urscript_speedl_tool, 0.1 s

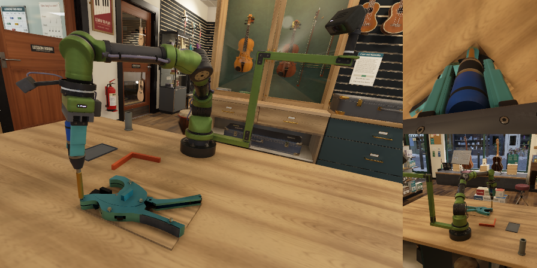R -277 208 448, -10 99 -7, -62 -1 78, 37. Camera 388, 3 31 95, 100 -9 0

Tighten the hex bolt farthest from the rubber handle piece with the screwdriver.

speedl(in_tool([-0.004, 0.004, 0.019, 0.00, 0.00, 0.00]), a=5)
rq_move(252)
